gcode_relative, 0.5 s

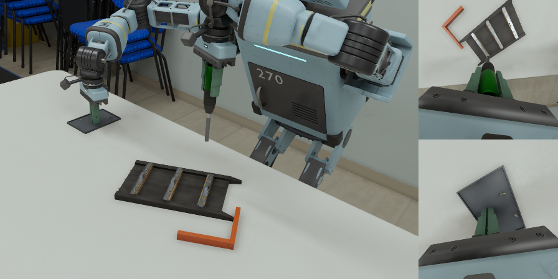R 462 -477 777, 0 0 -100, -24 -97 0, 2. L 472 -9 1046, 2 0 -100, -33 -94 0, 31. Base. Camera 1244 571 1461, -70 -51 -50, -63 77 8

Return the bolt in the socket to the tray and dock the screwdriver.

T1 G91 G1 X0.0 Y0.0 Z0.0 A0.0 B0.0 C0.0 S16.8
T2 G91 G1 X0.0 Y0.0 Z0.0 A0.0 B0.0 C0.0 S0.0
